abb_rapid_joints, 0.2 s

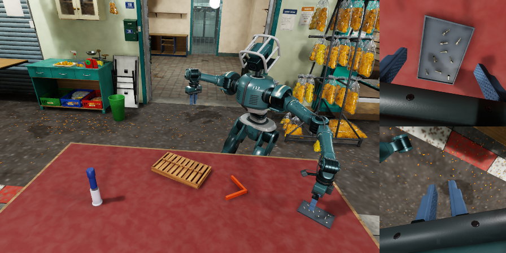R joints 101 58 -80 113 -77 105 -25, 400 -250 1035, 0 0 -100, 99 -13 0, 20. L joints 78 68 -91 40 -83 79 -113, 430 669 834, 0 0 -100, -99 -11 0, 110. Torso joints 349. Base. Camera 1412 844 1625, -59 -66 -47, -75 66 3
T_ROB_R: MoveAbsJ [100.6,58.1,-80.0,113.1,-77.0,105.1,-25.3], vmax, fine, tool0;
T_ROB_R: g_MoveTo 19.7;
T_ROB_L: MoveAbsJ [78.5,68.3,-91.3,40.2,-83.4,78.9,-112.5], vmax, fine, tool0;
T_ROB_L: g_MoveTo 110.0;
Set_torso [349.1];
Set_base [0.0,0.0,0.0];

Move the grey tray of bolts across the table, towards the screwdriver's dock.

T_ROB_L: MoveAbsJ [78.2,68.0,-91.2,39.4,-83.2,78.7,-113.0], vmax, fine, tool0;
